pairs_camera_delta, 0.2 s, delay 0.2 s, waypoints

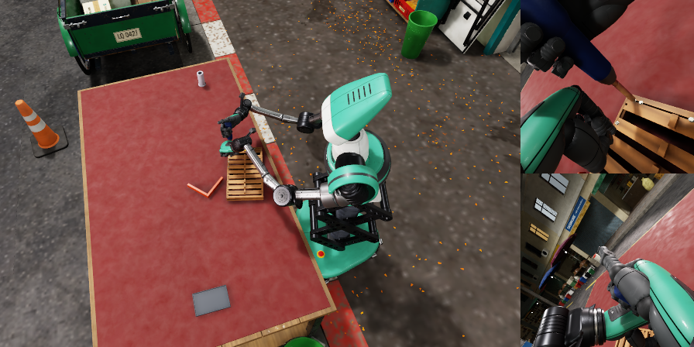R -142 -190 1776, 18 78 -60, -98 15 -9, 0, tips 65 95 80, 22 50 84, 5 45 82, -12 43 77, -30 51 78. L -152 -94 1903, 2 56 83, 82 46 -33, 0, tips 21 -44 80, 17 -47 124, 6 -43 74, -9 -40 66, -23 -39 60. Base. Camera 1579, -2 -56 -83

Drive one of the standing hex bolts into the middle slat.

R: position x=+1 y=+3 z=+4 rotation rx=+0.4 ry=-0.2 rz=-0.5 grip=+1 thumb thumb_x=-1 thumb_y=+1 thumb_z=+0 index index_x=+0 index_y=+1 index_z=-3 middle middle_x=+0 middle_y=+0 middle_z=-5 ring ring_x=+0 ring_y=+0 ring_z=-3 little little_x=+0 little_y=+0 little_z=+0 | L: position x=+0 y=+0 z=+0 thumb thumb_x=-1 thumb_y=+0 thumb_z=+1 index index_x=-1 index_y=-2 index_z=+1 middle middle_x=+0 middle_y=+0 middle_z=+0 ring ring_x=+0 ring_y=+0 ring_z=+0 little little_x=+0 little_y=+0 little_z=+0 | base forward=+0 left=+0 turn_left=+0.0
